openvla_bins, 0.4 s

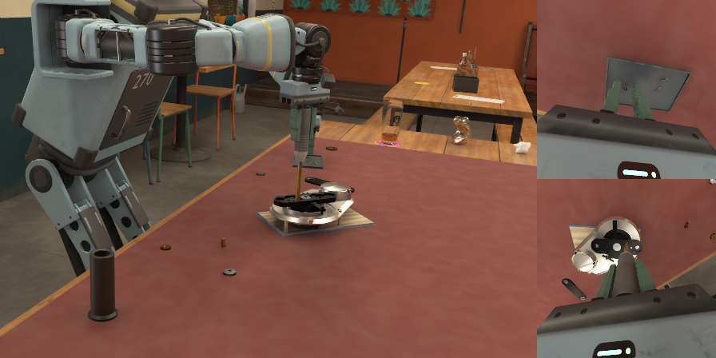R 75 -99 1409, -6 95 29, -75 15 -64, 31. L 140 -98 2082, -6 96 29, -11 28 -95, 22. Base. Camera 532, 6 -96 -29

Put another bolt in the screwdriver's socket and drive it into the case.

128 132 129 128 128 128 1 128 128 128 128 128 128 51 128 128 128
